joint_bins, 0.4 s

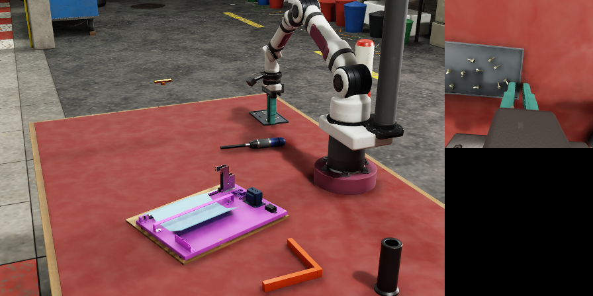R joints 90 56 77 -15 55 77, 0 -490 779, 0 0 -100, 2 100 0, 13. Camera 795 1218 1456, -31 -87 -38, -94 34 -2

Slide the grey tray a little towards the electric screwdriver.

128 131 128 129 125 130 37
